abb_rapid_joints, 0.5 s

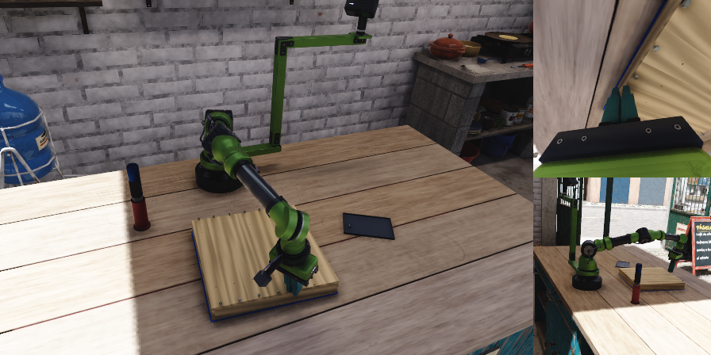R joints 20 70 50 43 -68 103 -143, 570 4 63, -11 17 -98, -85 -52 0, 6. Camera 1088 -319 751, -76 35 -55, 39 92 5
MoveAbsJ [19.6,69.9,50.1,42.8,-67.6,102.7,-142.7], vmax, fine, tool0;
g_MoveTo 6.1;

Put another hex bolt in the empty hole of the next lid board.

MoveAbsJ [19.6,70.2,50.0,42.8,-67.5,102.3,-142.4], vmax, fine, tool0;
g_MoveTo 0.0;
